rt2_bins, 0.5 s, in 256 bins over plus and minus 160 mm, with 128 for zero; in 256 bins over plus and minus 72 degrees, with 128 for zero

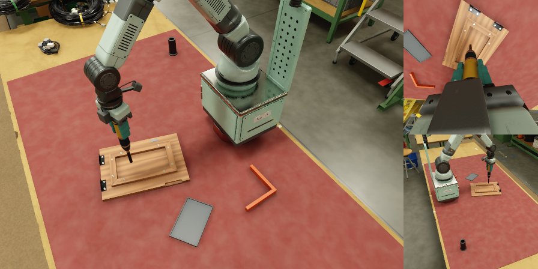R 456 -12 992, 0 0 -100, 36 -93 0, 32. Camera 552 655 1690, -33 -57 -76, -86 51 -1

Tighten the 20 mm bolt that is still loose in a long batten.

0 167 144 114 128 128 128 255
